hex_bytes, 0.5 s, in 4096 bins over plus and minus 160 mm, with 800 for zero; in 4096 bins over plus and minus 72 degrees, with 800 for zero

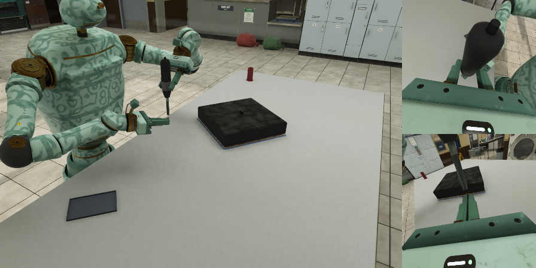R -136 496 957, 88 19 43, 44 0 -90, 2. L -125 354 965, -38 64 -66, -87 0 50, 35. Base. Camera 1407, 0 50 87, 100 0 0

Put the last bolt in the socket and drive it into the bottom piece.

8007FB818800800800FFF7E5805813800800800C3F800800800
